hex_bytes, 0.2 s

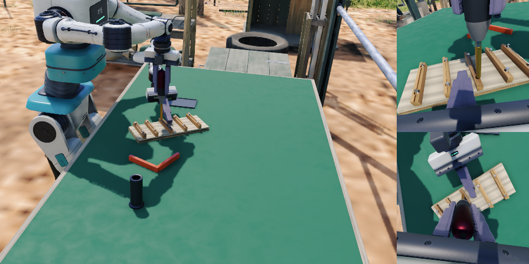R -109 673 1601, 1 100 1, 97 -1 -24, 33. L -74 807 1606, 30 45 -84, -94 0 -34, 0. Base. Camera 1598, 3 47 88, 100 -6 0

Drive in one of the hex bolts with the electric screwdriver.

7FE808802800800800FF7800800800800800800FFF800800800
